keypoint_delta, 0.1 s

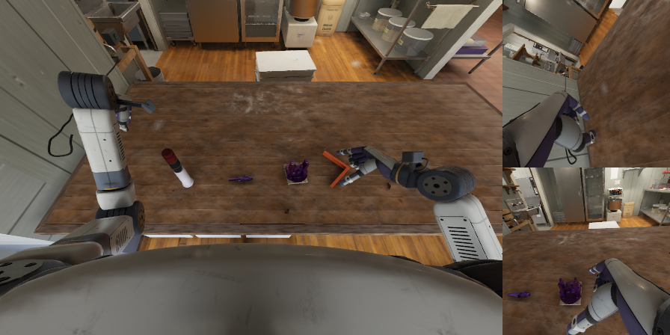R 291 455 288, -65 75 11, 17 0 98, 72, tips 15 -12 123, 16 105 124, 6 44 74, -10 40 66, -21 39 60. L -408 390 411, -39 92 -3, 16 4 -99, 12, tips 15 -28 124, 15 -66 125, 7 -44 74, -10 -40 66, -21 -39 60. Base. Head 0 58. Camera 657, 0 85 53, 100 0 0

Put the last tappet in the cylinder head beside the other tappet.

R494505505504500517500500485t500512501i500489501m500500500r500500500l500500500 L500500500499500505500500496t500500500i501501500m500500500r500500500l500500500 B500500500 E501500
